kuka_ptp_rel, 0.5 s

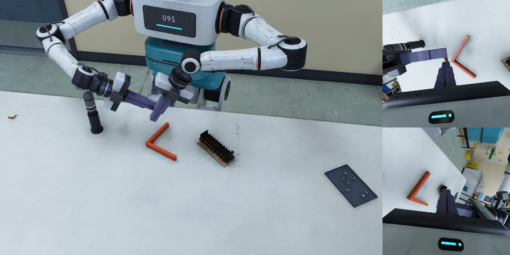R joints 75 39 -83 99 -47 59 13, 383 30 135, -32 80 -50, -30 42 86, 1. L joints 102 46 -100 121 -89 55 -80, 424 46 126, 19 -46 -87, -34 80 -50, 0. Torso joints 271. Base. Camera 1229 467 961, -67 -24 -70, -33 94 0

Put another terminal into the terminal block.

R: PTP_REL {A1 0.09, A2 0.05, A3 0.06, A4 0.03, A5 0.05, A6 0.08, A7 0.07}
R: GRIP(11.9)
L: GRIP(0.2)
